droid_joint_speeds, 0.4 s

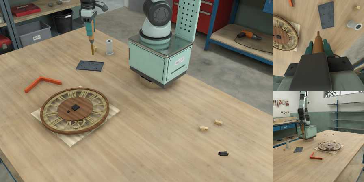R joints 32 14 -20 134 9 34 -5, 210 -282 256, 1 0 -100, -82 -57 -1, 34. Camera 889 698 791, -57 -54 -62, -70 71 2

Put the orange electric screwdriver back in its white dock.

[0.43, 0.02, -0.26, -0.02, 0.10, 0.03, -0.19, 1.00]
